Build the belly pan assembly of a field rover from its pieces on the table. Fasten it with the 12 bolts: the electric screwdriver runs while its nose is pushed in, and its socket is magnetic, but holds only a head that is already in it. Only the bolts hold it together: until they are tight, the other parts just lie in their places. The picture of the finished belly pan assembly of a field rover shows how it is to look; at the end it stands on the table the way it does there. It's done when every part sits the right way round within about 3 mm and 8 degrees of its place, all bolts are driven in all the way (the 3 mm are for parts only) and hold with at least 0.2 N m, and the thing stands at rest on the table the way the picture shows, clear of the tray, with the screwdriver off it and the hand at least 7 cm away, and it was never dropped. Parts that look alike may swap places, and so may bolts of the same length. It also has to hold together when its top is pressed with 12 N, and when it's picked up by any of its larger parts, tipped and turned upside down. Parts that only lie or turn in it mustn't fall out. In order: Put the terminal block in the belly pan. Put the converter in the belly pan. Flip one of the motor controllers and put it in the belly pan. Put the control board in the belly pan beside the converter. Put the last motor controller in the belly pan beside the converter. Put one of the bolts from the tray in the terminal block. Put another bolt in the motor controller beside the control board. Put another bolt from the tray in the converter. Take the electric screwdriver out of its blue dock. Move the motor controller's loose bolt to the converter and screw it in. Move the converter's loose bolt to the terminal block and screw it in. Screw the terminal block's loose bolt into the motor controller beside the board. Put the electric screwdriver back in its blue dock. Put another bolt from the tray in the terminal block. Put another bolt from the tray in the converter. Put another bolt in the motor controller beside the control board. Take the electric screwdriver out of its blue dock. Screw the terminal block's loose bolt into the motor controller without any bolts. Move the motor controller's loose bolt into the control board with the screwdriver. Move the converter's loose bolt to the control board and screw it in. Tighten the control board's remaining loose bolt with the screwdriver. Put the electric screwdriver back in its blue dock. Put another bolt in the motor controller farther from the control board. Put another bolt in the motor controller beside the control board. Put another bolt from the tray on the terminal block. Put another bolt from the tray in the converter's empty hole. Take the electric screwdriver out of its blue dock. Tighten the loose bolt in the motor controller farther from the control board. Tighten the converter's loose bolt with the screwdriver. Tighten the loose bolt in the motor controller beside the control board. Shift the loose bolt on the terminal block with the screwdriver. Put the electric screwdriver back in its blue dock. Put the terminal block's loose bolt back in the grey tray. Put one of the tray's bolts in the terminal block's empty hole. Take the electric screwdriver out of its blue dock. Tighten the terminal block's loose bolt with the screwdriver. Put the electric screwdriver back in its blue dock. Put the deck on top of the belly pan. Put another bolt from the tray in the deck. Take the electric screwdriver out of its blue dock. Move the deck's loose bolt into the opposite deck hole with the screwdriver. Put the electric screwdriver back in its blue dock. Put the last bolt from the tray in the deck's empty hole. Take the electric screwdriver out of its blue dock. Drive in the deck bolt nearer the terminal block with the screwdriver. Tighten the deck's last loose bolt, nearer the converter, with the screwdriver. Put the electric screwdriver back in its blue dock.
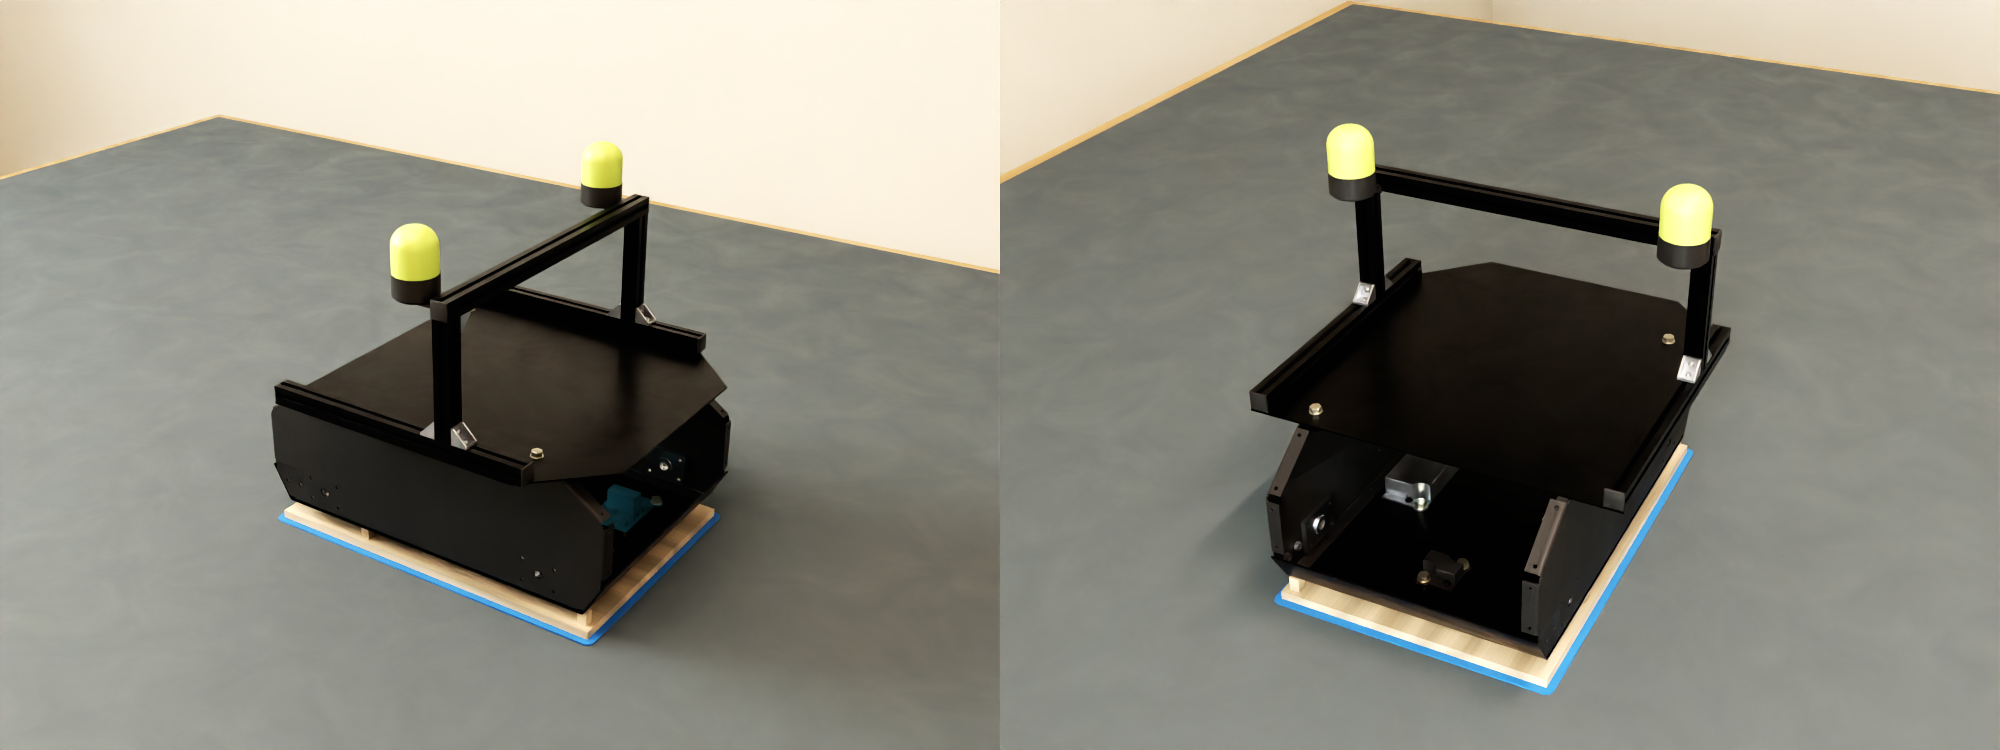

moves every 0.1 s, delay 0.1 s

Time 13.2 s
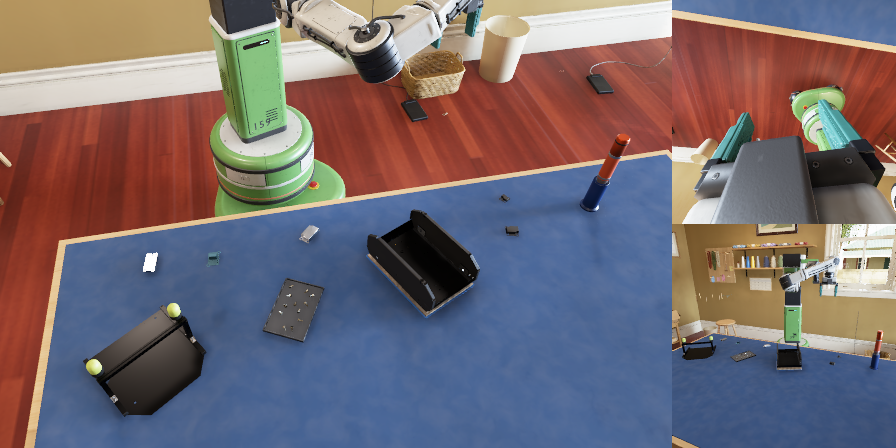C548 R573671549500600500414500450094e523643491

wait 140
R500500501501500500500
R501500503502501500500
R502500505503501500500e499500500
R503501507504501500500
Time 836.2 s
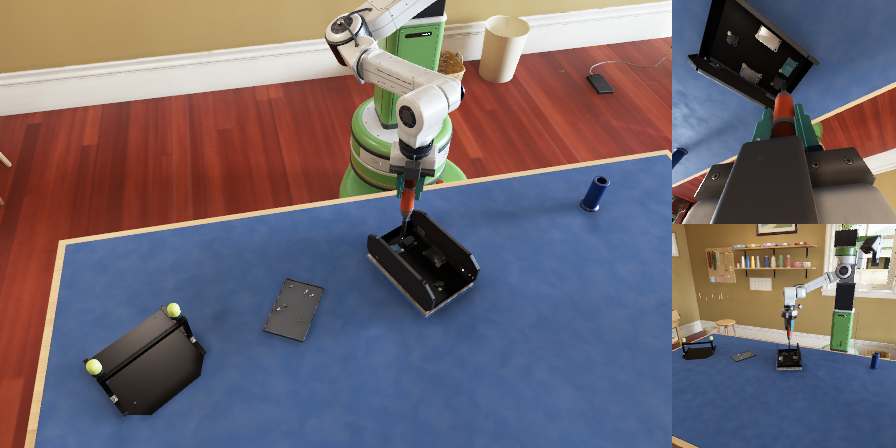C548 R544716464500600500401500515030e511667543

hold
hold
hold
hold
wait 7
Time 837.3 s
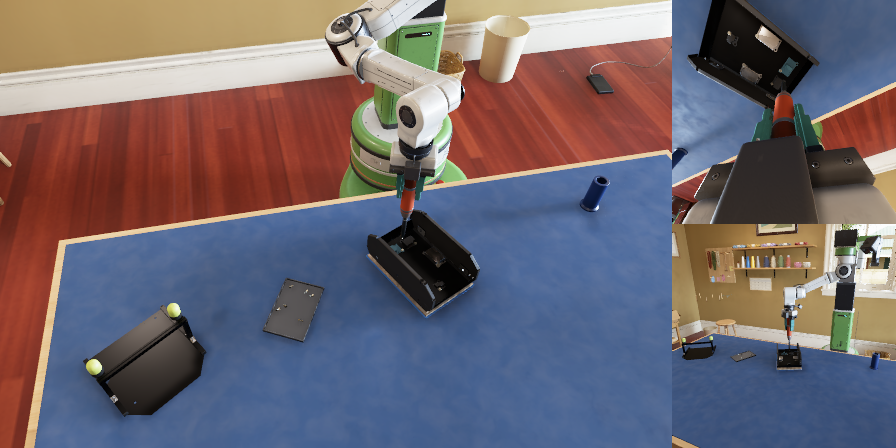C548 R544716464500600500401500515030e511667543

hold
hold
hold
hold
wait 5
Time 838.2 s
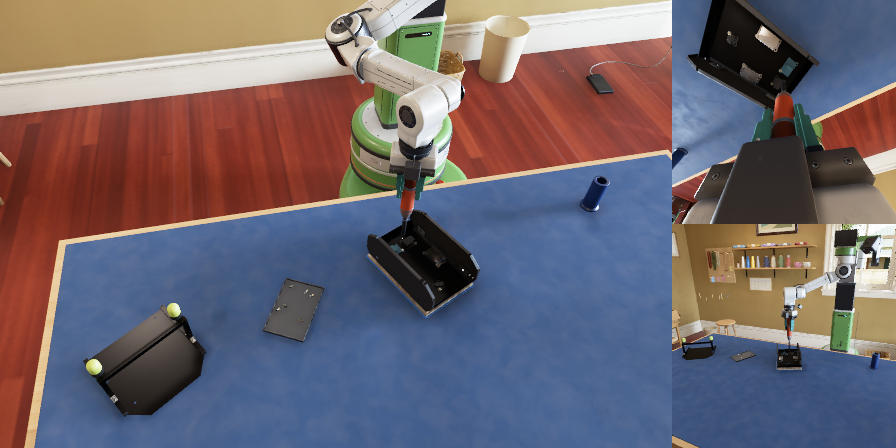C548 R544716464500600500401500515030e511667543

hold
hold
hold
hold
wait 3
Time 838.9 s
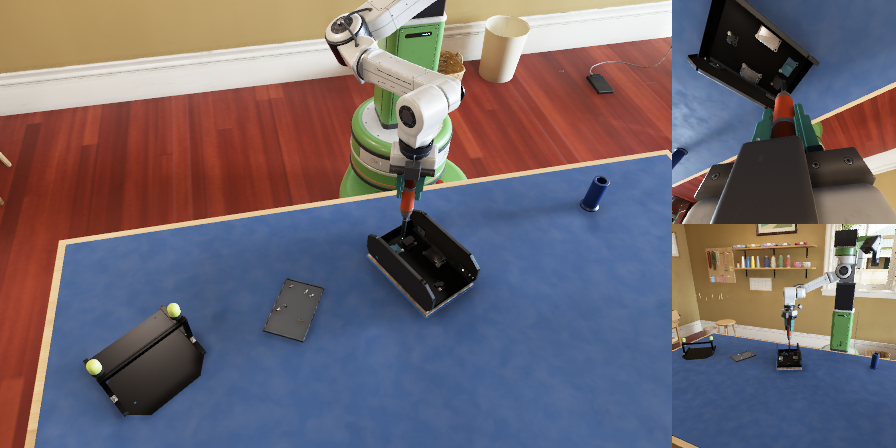C548 R544716464500600500401500515030e511667543

R493498496
R481498488
R475498484e497490494
R475498486499500500500
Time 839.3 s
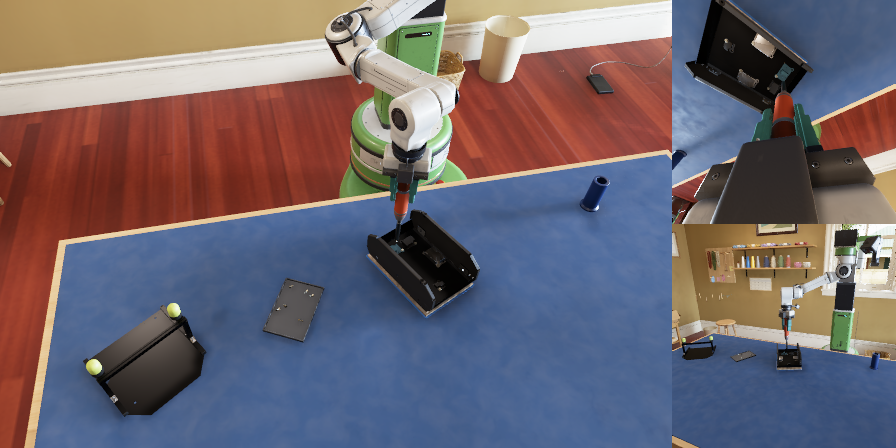C548 R539716460500600501401500515030e511666542

R482498491
R492498496
hold
hold
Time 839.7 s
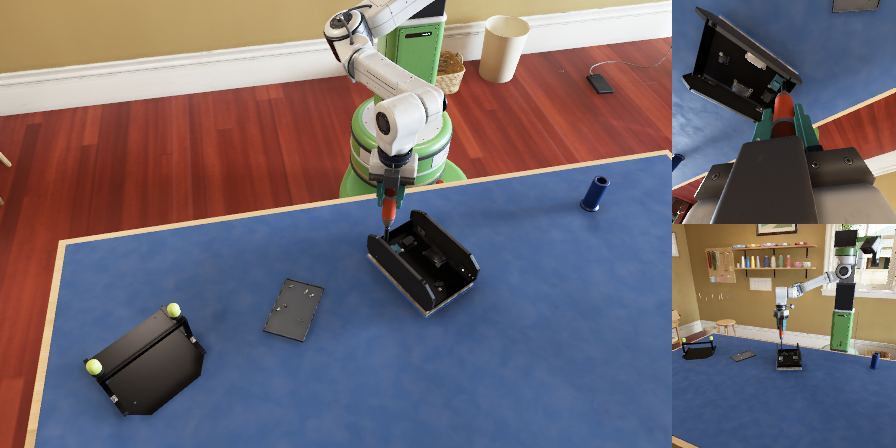C548 R533716457500600500401500515030e510664540

hold
hold
hold
hold
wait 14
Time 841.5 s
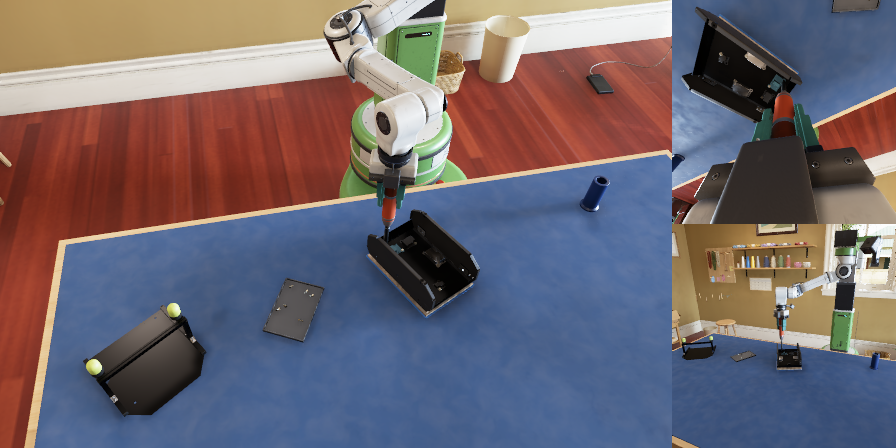C548 R533716457500600500401500515030e510664540

hold
R499500498
R498504493500500501500
R498507489
R500508492
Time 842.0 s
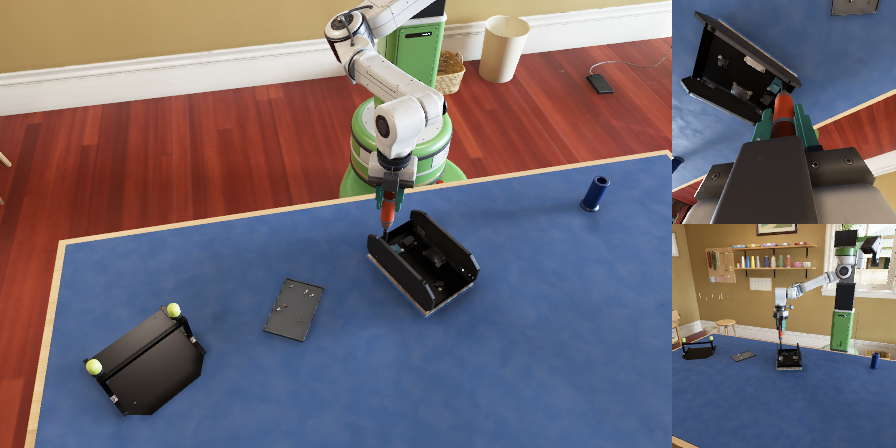C548 R533717455500600500401500515030e511664539

R500507497500500500500
R501505500
R501502500
R500500500
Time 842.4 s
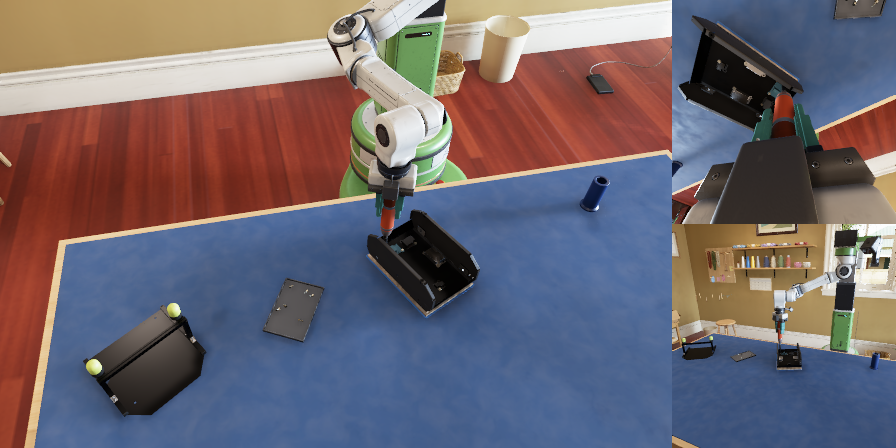C548 R533721454500600500401500515030e513665537

hold
hold
hold
hold
hold
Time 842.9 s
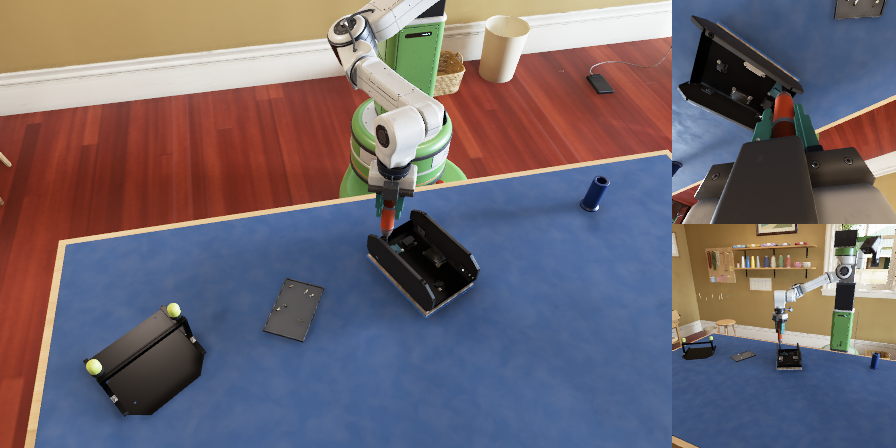C548 R533721454500600500401500515030e513665537

hold
R500499500
R500500501
hold
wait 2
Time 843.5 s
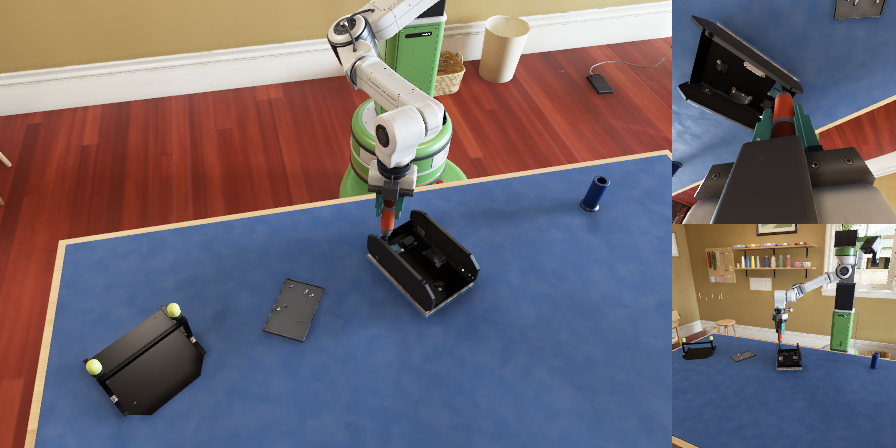C548 R533721454500600500401500515030e513665538

R500500500
hold
hold
hold
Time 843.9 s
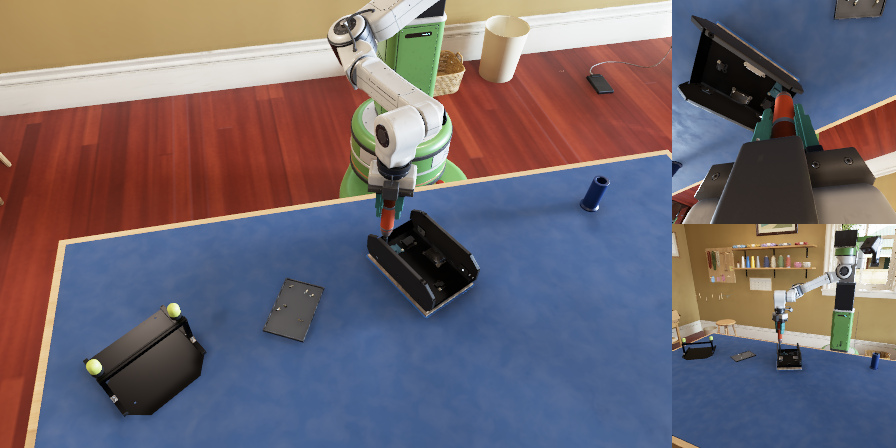C548 R533721454500600500401500515030e513665537

hold
hold
hold
hold
hold
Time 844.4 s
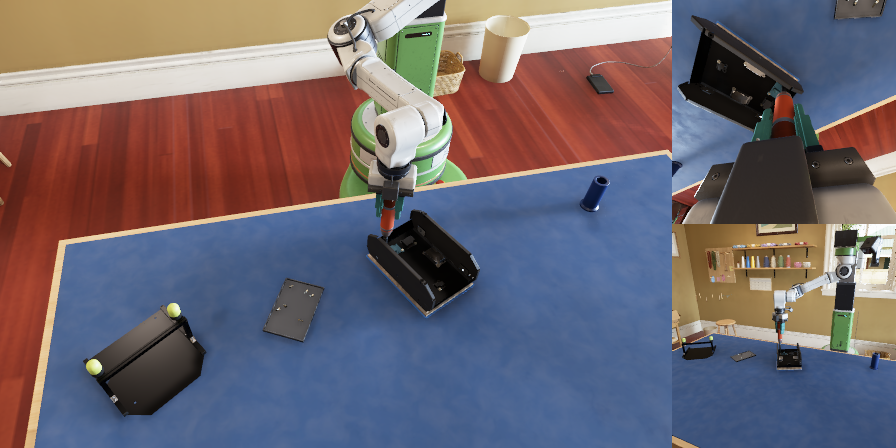C548 R533721454500600500401500515030e513665537

hold
hold
hold
hold
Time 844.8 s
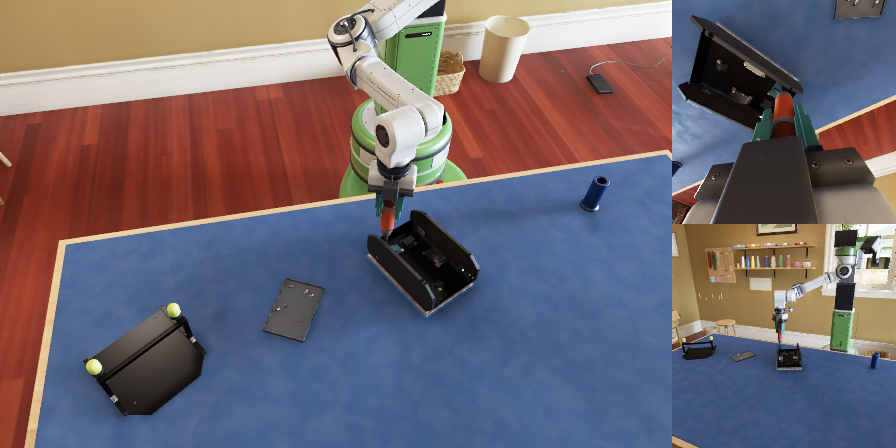C548 R533721454500600500401500515030e513665537

hold
hold
R500497500
R500493500
R500490502
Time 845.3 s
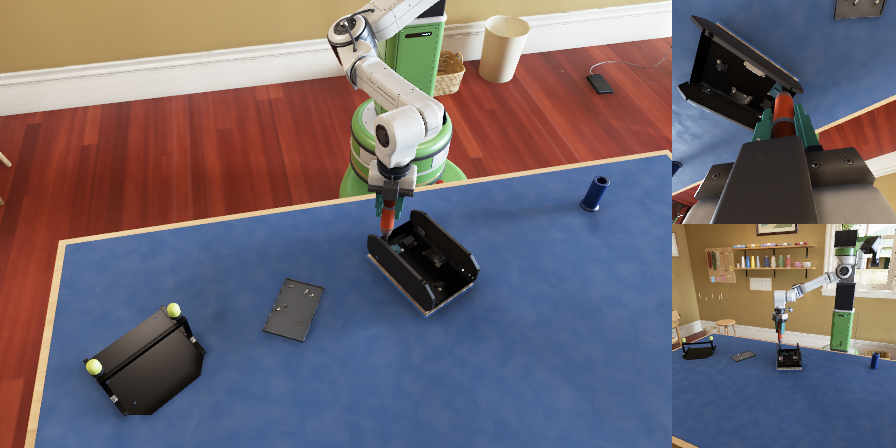C548 R533721454500600500401500515030e512665537

R500491505
R501495507e496497506
R502499508
R502502506
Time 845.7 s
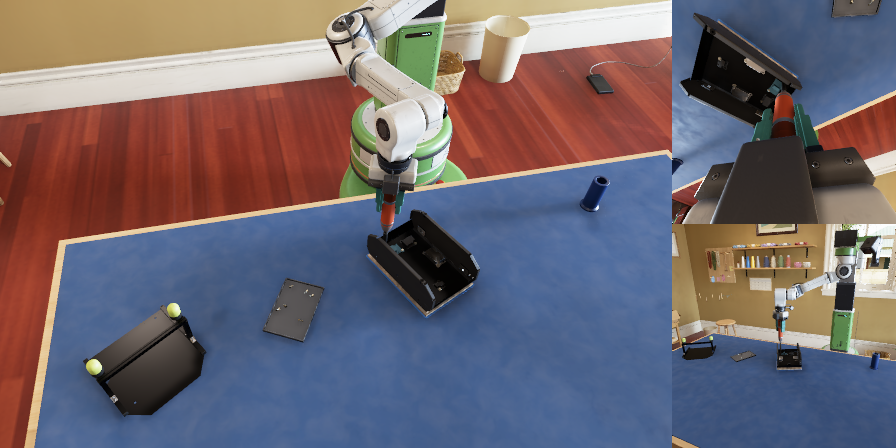C548 R533718456499600500401499515030e511664539

R501503502
R500502500
R500502500
hold
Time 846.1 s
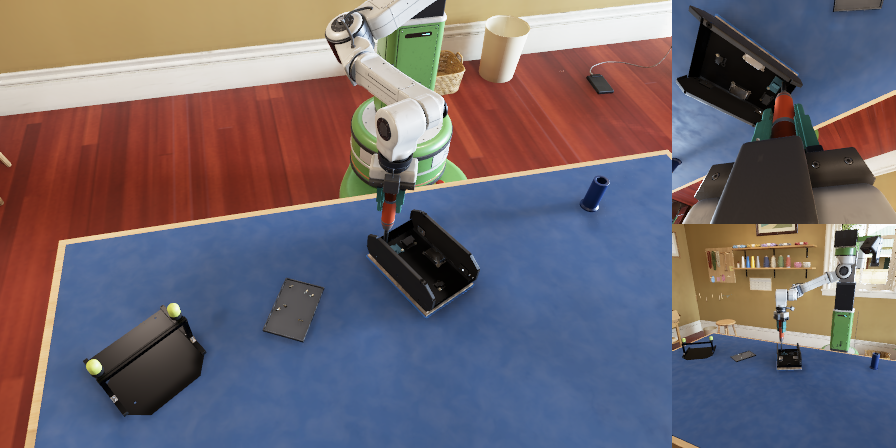C548 R533719457500600500401500515030e511665540

R500500500
R499500500
hold
R500499500
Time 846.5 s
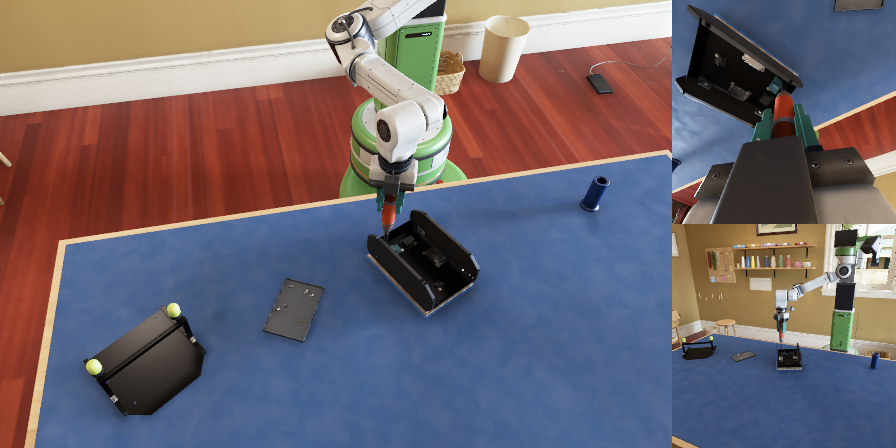C548 R533720457500600500401500515030e511665540

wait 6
R500499500
R499500500
hold
R500500501
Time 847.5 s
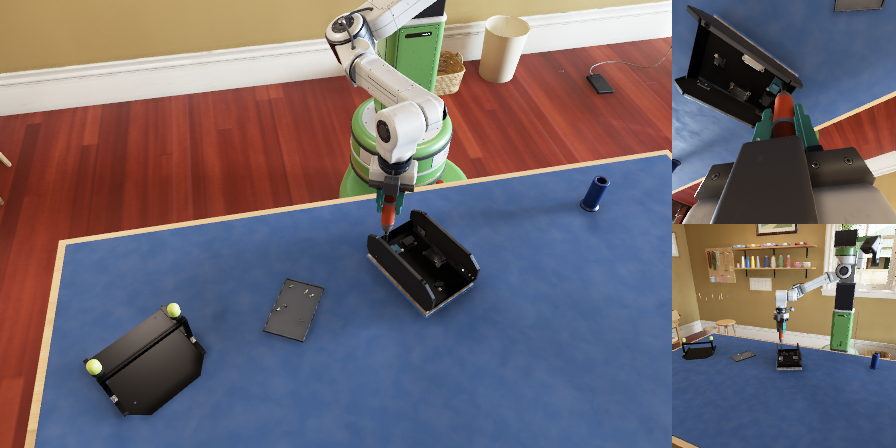C548 R533721457500600500401500515030e512665540

hold
R500500500
hold
R501500500
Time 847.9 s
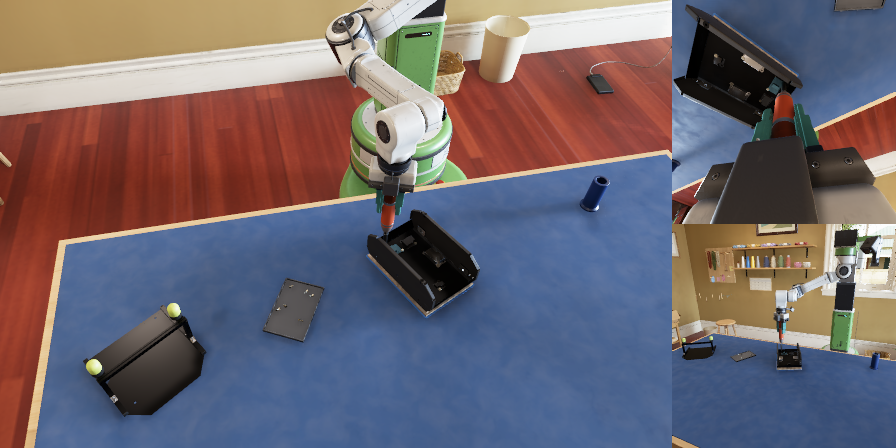C548 R533721457500600500401500515030e512666540

hold
hold
hold
hold
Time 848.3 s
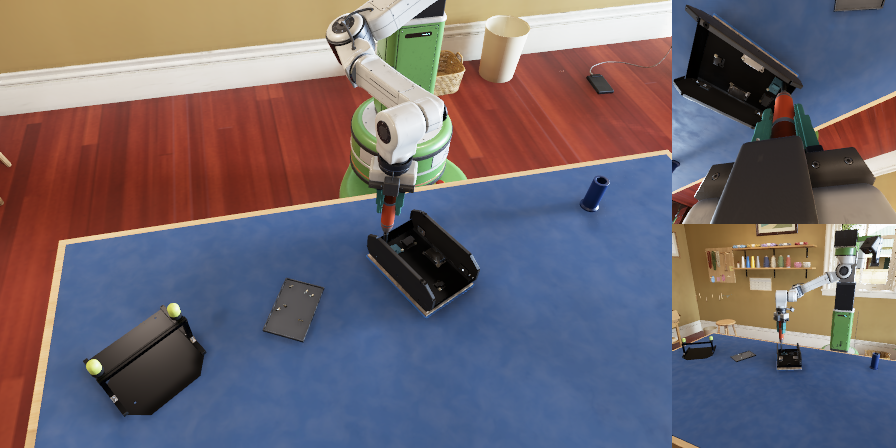C548 R533721457499600500401499515030e512666540

hold
hold
hold
hold
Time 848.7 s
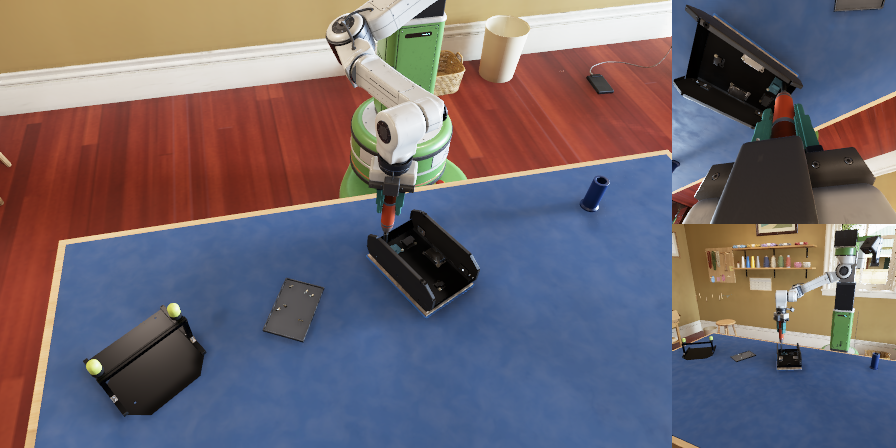C548 R533721457499600500401499515030e512666540

hold
R499498500
R499497500
R500497500
